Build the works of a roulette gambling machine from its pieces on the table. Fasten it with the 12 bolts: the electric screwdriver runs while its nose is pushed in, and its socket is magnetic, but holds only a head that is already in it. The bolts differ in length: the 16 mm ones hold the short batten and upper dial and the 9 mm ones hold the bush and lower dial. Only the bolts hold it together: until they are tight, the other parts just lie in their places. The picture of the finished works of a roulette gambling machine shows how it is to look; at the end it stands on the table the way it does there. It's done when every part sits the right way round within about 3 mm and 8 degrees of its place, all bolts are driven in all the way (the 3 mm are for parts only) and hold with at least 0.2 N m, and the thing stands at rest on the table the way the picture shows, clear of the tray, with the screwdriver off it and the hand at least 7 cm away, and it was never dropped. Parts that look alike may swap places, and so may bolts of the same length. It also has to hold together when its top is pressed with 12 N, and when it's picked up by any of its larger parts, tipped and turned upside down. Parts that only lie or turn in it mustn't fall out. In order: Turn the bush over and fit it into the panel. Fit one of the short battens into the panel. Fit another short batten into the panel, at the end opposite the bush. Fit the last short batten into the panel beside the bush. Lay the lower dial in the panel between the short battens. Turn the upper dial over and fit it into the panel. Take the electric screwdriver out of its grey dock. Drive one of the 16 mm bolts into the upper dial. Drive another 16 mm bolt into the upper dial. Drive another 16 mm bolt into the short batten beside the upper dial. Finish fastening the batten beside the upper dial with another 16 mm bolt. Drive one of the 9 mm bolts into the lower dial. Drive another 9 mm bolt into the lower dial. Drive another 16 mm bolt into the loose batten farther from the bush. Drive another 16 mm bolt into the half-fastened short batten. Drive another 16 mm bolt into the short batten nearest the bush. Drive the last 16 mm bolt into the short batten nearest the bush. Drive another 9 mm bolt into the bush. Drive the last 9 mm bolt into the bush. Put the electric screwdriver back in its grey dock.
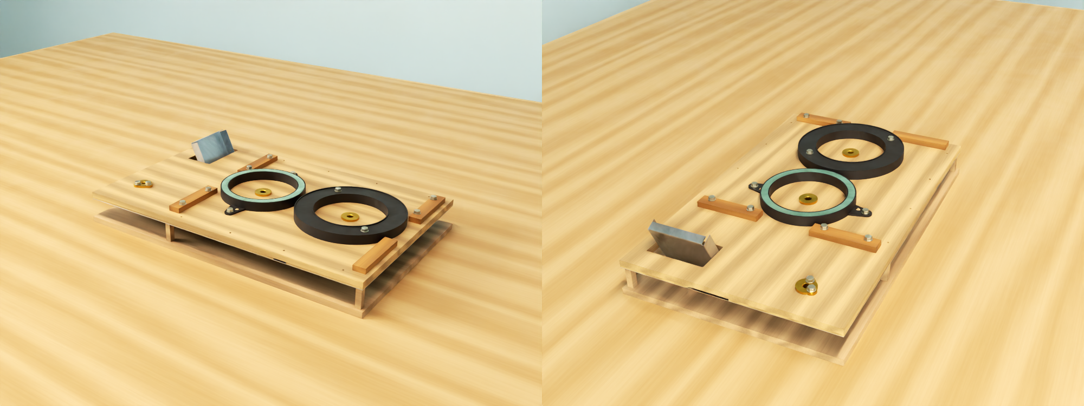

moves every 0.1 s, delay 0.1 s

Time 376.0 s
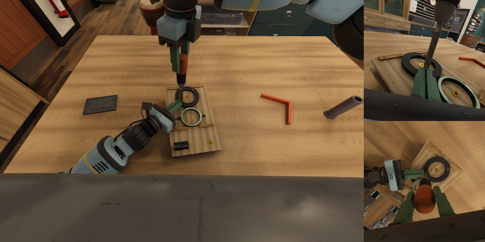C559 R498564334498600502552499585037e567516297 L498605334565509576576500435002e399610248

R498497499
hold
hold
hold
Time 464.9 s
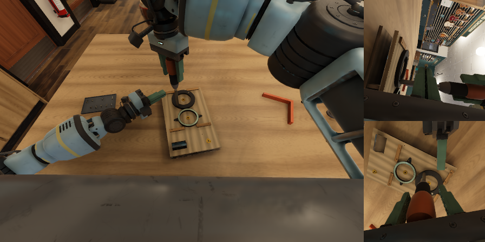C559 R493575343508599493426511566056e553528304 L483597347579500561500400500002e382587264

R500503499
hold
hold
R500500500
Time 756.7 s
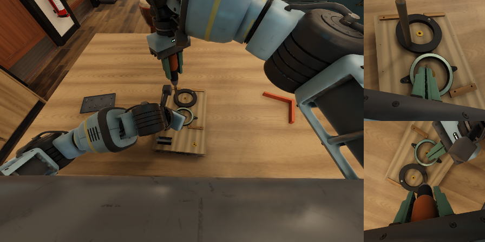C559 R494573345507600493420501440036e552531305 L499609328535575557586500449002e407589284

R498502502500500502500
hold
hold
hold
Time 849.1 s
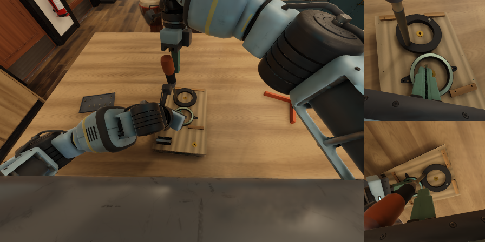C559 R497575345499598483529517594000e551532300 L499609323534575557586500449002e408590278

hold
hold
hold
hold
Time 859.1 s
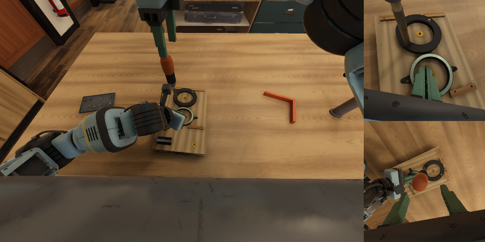C559 R492550335508599507527491596080e554511295 L500609323534574557586500449002e408590278

R499500497503500499500
hold
hold
hold
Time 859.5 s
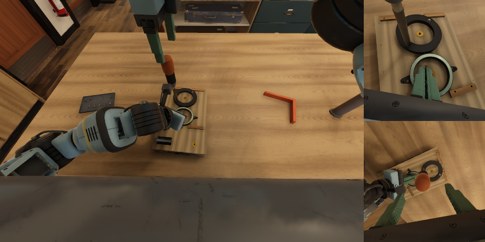C559 R492550334509599509527489596080e555510295 L500609323534574557586500449002e408590278

hold
hold
hold
hold
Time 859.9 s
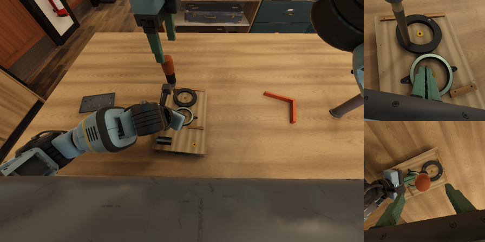C559 R492550334509599509527489596080e555510295 L500609323534574557586500449002e408590278

hold
hold
hold
hold
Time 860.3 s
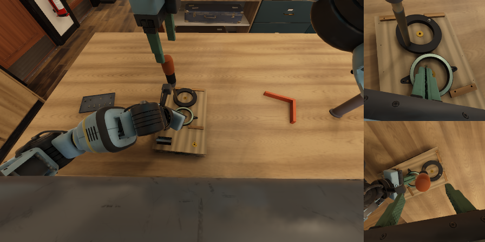C559 R492550334509599509527489596080e555510295 L500609323534574557586500449002e408590278

hold
hold
hold
hold
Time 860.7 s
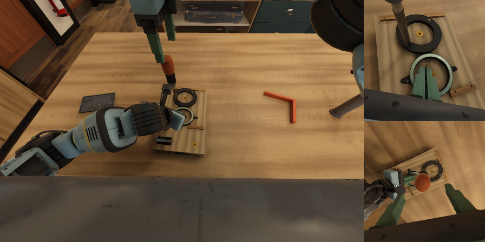C559 R492550334509599509527489596080e555510295 L500609323534574557586500449002e408590278

hold
hold
hold
hold
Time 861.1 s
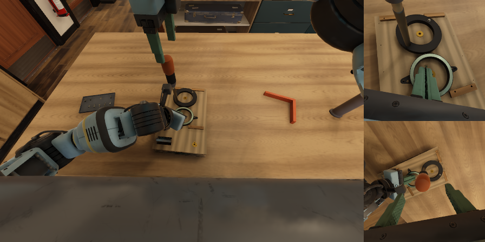C559 R492550334509599509527489596080e555510295 L500609323534574557586500449002e408590278

hold
hold
hold
hold
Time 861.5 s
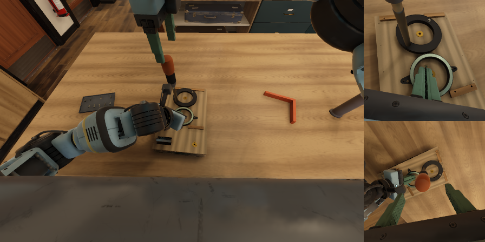C559 R492550334509599509527489596080e555510295 L500609323534574557586500449002e408590278

hold
hold
hold
hold
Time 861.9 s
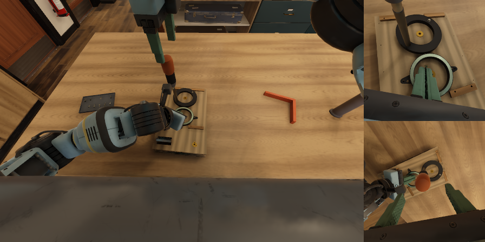C559 R492550334509599509527489596080e555510295 L500609323534574557586500449002e408590278

hold
hold
hold
hold
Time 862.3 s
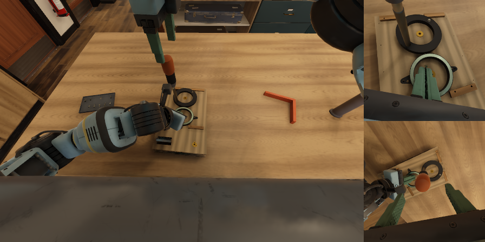C559 R492550334509599509527489596080e555510295 L500609323534574557586500449002e408590278

hold
hold
hold
hold
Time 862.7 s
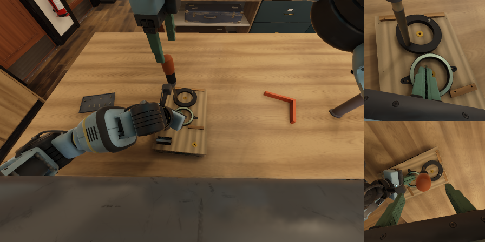C559 R492550334509599509527489596080e555510295 L500609323534574557586500449002e408590278

hold
hold
hold
hold
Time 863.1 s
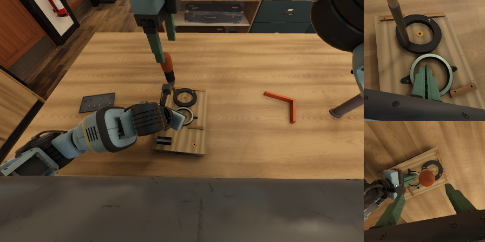C559 R492550334509599509527489596080e555510295 L500609323534574557586500449002e408590278

hold
hold
hold
hold
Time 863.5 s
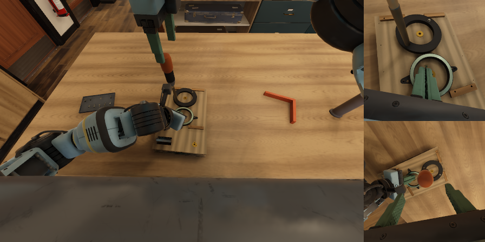C559 R492550334509599509527489596080e555510295 L500609323534574557586500449002e408590278

hold
hold
hold
hold
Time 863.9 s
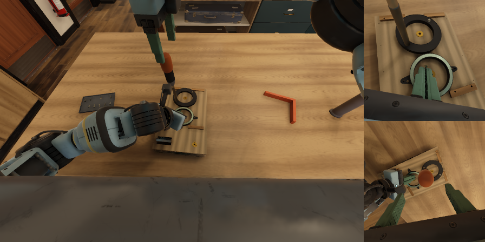C559 R492550334509599509527489596080e555510295 L500609323534574557586500449002e408590278

hold
hold
hold
hold
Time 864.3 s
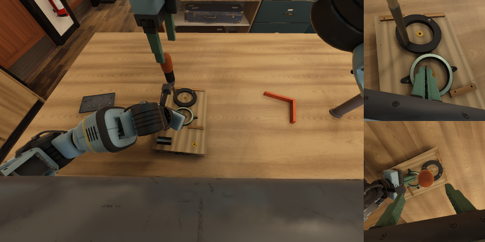C559 R492550334509599509527489596080e555510295 L500609323534574557586500449002e408590278

hold
hold
hold
hold
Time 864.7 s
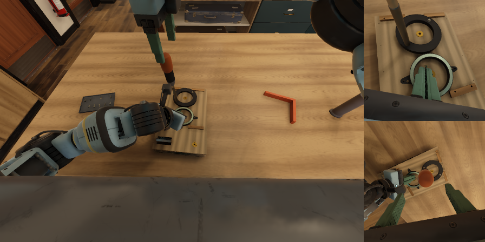C559 R492550334509599509527489596080e555510295 L500609323534574557586500449002e408590278

hold
hold
hold
hold
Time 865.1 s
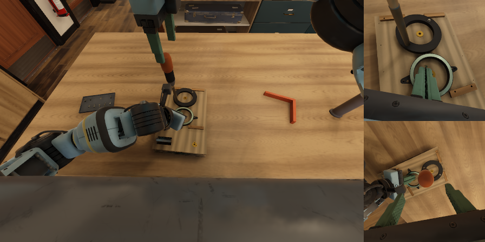C559 R492550334509599509527489596080e555510295 L500609323534574557586500449002e408590278

hold
hold
hold
hold
